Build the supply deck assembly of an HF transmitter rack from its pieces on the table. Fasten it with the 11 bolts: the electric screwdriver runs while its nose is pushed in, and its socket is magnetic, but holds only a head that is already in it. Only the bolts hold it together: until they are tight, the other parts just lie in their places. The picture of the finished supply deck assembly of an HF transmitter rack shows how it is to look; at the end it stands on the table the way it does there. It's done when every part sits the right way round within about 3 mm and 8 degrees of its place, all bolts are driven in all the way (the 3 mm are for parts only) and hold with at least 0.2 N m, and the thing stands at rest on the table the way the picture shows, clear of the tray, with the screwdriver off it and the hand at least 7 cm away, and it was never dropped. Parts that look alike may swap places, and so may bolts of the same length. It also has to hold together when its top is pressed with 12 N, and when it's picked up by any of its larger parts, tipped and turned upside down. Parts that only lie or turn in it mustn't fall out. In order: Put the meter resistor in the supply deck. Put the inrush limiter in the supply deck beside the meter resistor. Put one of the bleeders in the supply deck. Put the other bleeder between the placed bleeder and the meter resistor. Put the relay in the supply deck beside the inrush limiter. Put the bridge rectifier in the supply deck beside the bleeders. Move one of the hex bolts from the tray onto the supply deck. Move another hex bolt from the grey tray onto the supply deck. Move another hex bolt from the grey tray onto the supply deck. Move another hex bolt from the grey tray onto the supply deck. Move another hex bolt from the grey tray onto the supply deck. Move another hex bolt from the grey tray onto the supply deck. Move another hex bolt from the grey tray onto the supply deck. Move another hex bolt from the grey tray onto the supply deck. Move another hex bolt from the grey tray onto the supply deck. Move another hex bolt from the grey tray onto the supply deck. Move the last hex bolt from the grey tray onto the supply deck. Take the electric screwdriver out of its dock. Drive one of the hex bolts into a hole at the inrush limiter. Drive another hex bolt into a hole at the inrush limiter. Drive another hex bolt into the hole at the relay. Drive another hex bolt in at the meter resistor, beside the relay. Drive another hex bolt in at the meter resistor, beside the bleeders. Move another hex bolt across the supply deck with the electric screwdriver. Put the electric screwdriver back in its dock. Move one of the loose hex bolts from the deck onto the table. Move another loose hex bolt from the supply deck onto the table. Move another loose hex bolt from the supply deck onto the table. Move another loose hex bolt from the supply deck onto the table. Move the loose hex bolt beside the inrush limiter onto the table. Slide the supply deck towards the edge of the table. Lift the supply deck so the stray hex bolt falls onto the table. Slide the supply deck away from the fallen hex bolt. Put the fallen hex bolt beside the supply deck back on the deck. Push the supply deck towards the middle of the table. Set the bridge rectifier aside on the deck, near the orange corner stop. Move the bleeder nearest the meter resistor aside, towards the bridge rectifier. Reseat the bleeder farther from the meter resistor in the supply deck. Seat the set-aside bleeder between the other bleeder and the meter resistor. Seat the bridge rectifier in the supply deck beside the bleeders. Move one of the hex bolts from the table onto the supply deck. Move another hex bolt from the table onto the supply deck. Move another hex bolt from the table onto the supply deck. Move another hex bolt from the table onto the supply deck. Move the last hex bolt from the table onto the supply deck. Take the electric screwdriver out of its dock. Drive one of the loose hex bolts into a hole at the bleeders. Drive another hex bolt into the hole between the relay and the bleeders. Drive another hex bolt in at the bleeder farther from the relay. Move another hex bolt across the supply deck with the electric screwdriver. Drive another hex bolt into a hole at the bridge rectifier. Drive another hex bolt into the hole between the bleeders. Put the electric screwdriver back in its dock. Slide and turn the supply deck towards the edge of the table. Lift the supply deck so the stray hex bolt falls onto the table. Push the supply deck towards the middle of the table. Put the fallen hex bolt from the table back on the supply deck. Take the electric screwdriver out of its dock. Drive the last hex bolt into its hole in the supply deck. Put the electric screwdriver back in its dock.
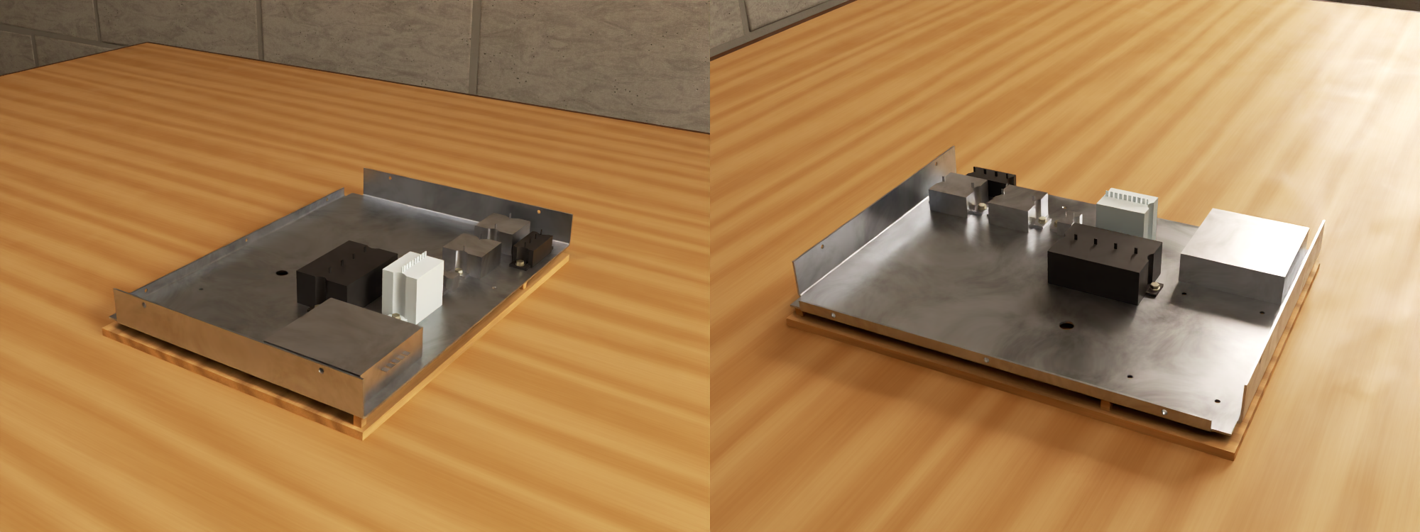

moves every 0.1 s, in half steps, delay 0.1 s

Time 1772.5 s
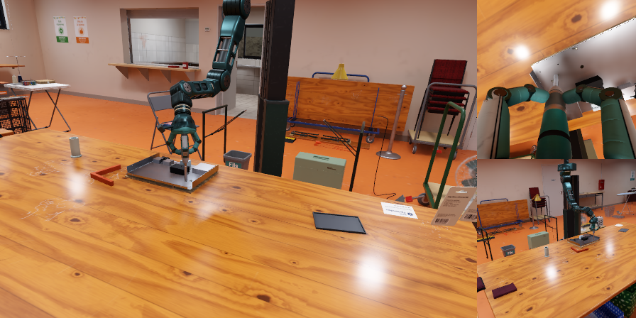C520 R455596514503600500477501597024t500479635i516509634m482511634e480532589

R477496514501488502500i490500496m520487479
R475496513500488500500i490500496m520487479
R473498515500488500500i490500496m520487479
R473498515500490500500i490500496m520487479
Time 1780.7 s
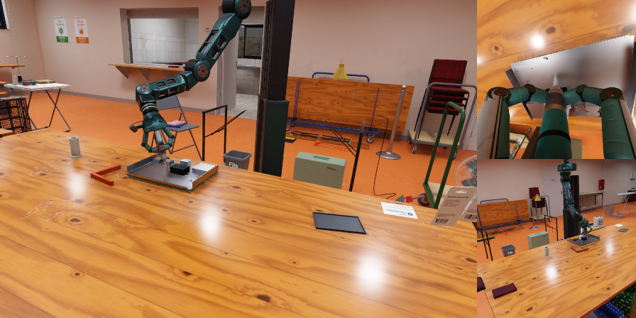C520 R431598526525596490465518592024t500479635i516510634m482511634e457522587

Ri491504498m518484479
Ri491504497m517484479
Ri491504497m517484479
Ri491504498m517484479
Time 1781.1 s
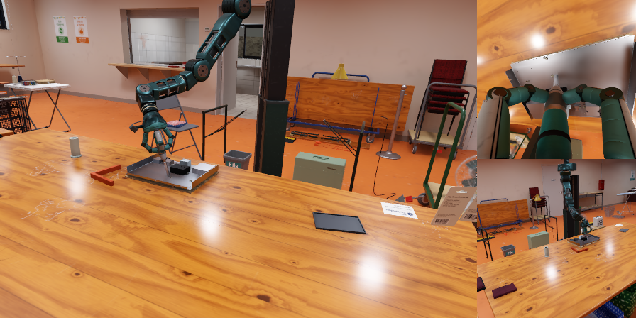C520 R431598526525596490465518592025t500479635i517510634m482511634e457522587

Ri491504498m517484479
Ri491504498m517484479
Ri491504498m517483479
Ri491504498m517483479
Ri491504498m517483479
Ri491504498m517483480
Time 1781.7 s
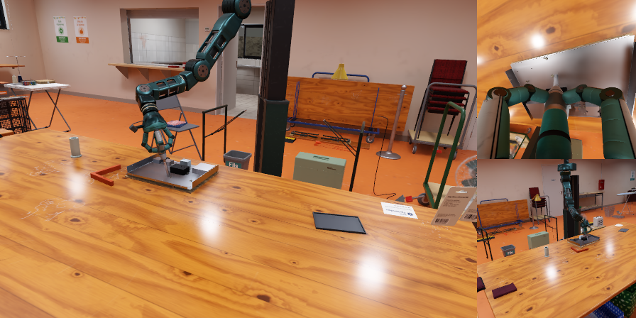C520 R431598526525596490465518592025t500479635i517510634m482511634e457522587

R502498499i491504498m517483480
R503496497i491504498m517483479
R505496496i491504498m517483479
R505496496i491504498m517483479
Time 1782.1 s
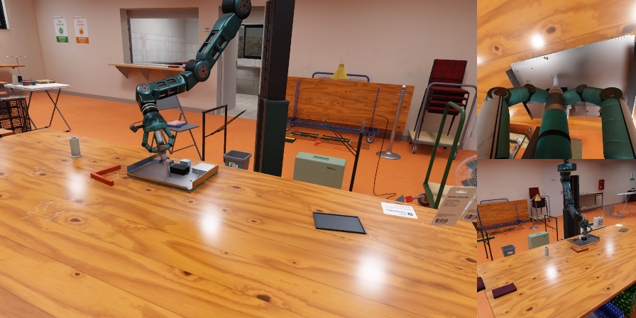C520 R431598526525596490465518592025t500479635i517510634m482511634e458522587

Ri491504498m517483479
Ri491504498m517483479
Ri491504498m517483479
Ri491504498m517483479
Ri491504498m517483479
Ri491504498m517483479
Ri491504498m517483479
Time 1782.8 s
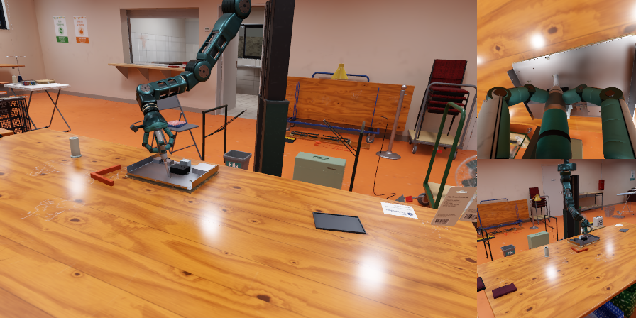C520 R432598525525596490465518592025t500479635i517510634m482511634e458523587

Ri491504498m517483479
Ri491504498m517483479
Ri491504498m517483479
Ri491504497m517483479
Ri491504497m517483479
R503498500i491504498m517483480
R504498499i491504498m517483480
R507500499i491504498m517483479
R506500498i491505498m517483479
Ri491505497m517483479
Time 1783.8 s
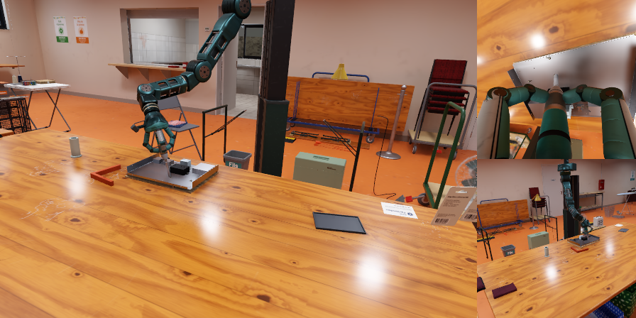C520 R433598525525596490465518592025t500479635i517510634m482511634e459523587

Ri491505498m517483480
Ri491505498m517483480
Ri491505498m517483480
Ri491505498m517483480
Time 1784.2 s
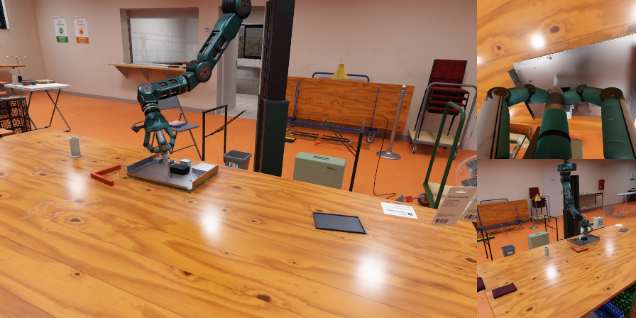C520 R433598525525596490465518592025t500479635i517510634m482511634e459523587

Ri491505498m517483480
Ri491505498m517483480
Ri491505498m517483480
Ri491505498m517483480
Ri491505498m517483480
